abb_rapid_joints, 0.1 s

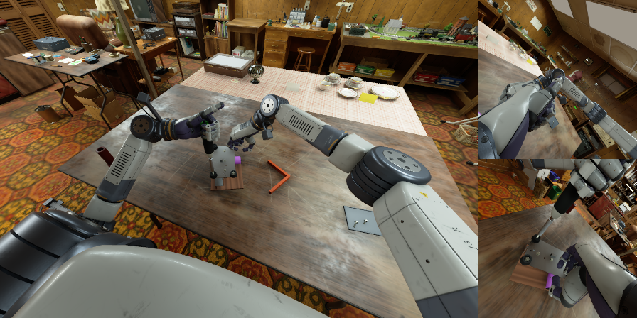R joints 79 -7 -85 51 106 -64 -54, 545 193 170, 0 0 -100, -26 97 0, 7, tips 17 32 106, 18 63 107, 6 44 74, -10 40 66, -21 40 59. L joints 1 40 14 118 118 -64 32, 425 201 351, -26 -96 -4, -96 26 -4, 0, tips 65 -95 80, 23 -36 62, 5 -31 62, -11 -29 61, -28 -40 72. Torso joints 703. Base. Head 22 49. Camera 122 29 651, 60 24 -76, 37 -93 0
T_ROB_R: MoveAbsJ [78.8,-6.8,-84.6,51.4,106.1,-64.3,-54.1], vmax, fine, tool0;
T_ROB_R: g_MoveTo 6.7;
T_ROB_R: Set_thumb [17.4,31.6,106.5];
T_ROB_R: Set_index [18.1,62.9,107.4];
T_ROB_R: Set_middle [6.1,43.5,74.1];
T_ROB_R: Set_ring [-9.6,40.3,65.7];
T_ROB_R: Set_little [-21.0,39.5,59.1];
T_ROB_L: MoveAbsJ [1.5,40.1,14.0,117.9,118.4,-64.0,32.3], vmax, fine, tool0;
T_ROB_L: g_MoveTo 0.0;
T_ROB_L: Set_thumb [65.0,-95.3,80.0];
T_ROB_L: Set_index [22.5,-35.7,61.7];
T_ROB_L: Set_middle [5.3,-30.7,62.3];
T_ROB_L: Set_ring [-11.3,-29.1,61.3];
T_ROB_L: Set_little [-28.1,-40.4,72.4];
Set_torso [702.7];
Set_base [0.0,0.0,0.0];
Set_head [22.0,49.4];

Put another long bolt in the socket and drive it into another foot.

T_ROB_R: MoveAbsJ [78.8,-6.8,-84.6,51.6,106.1,-64.2,-54.0], vmax, fine, tool0;
T_ROB_R: g_MoveTo 6.9;
T_ROB_R: Set_thumb [17.4,31.6,106.4];
T_ROB_R: Set_index [17.8,63.1,107.3];
T_ROB_R: Set_middle [6.1,43.6,74.3];
T_ROB_R: Set_little [-21.7,39.3,58.7];
T_ROB_L: MoveAbsJ [1.4,40.2,14.0,117.9,118.2,-64.1,32.0], vmax, fine, tool0;
T_ROB_L: Set_thumb [64.7,-95.4,80.0];
T_ROB_L: Set_index [22.0,-38.7,59.1];
T_ROB_L: Set_middle [5.4,-35.9,56.1];
T_ROB_L: Set_ring [-11.7,-32.9,56.1];
T_ROB_L: Set_little [-28.2,-40.5,70.9];
Set_head [21.9,49.4];
